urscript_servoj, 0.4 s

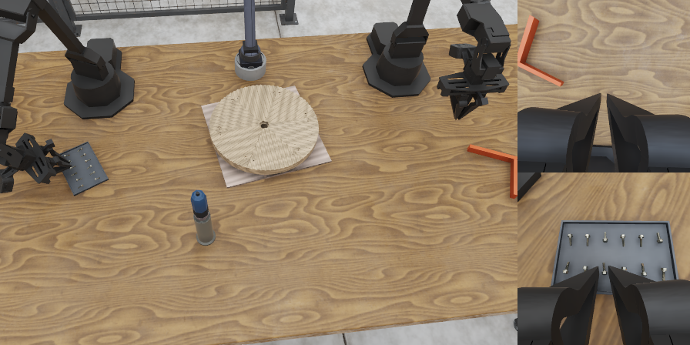R joints -24 17 114 18 77 26, 340 -530 787, -28 46 -84, 85 52 0, 10. L joints 1 -6 103 0 78 0, 402 468 955, 9 0 -100, -1 -100 0, 6. Camera 1031 -111 1744, -54 8 -84, 11 99 2
servoj([-0.4272, 0.2989, 1.9954, 0.3156, 1.3428, 0.4462]) # right
rq_move(215) # right
servoj([0.0095, -0.1115, 1.7971, -0.0038, 1.3680, -0.0001]) # left
rq_move(231) # left

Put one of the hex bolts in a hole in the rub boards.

servoj([-0.4218, 0.3100, 2.0148, 0.3245, 1.3078, 0.4408]) # right
